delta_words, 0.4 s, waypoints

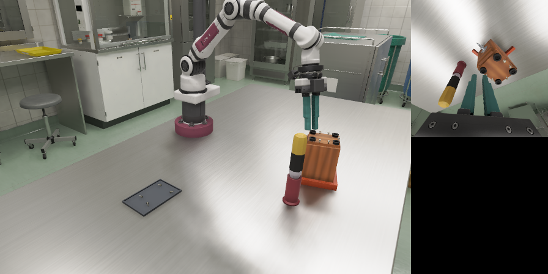R 310 337 788, 8 96 -26, 96 -1 26, 13. Camera 530, 0 43 90, 100 0 0

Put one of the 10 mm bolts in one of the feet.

R left 143 down 21 near 31 tipaway 3 ccw 2 tipleft 2
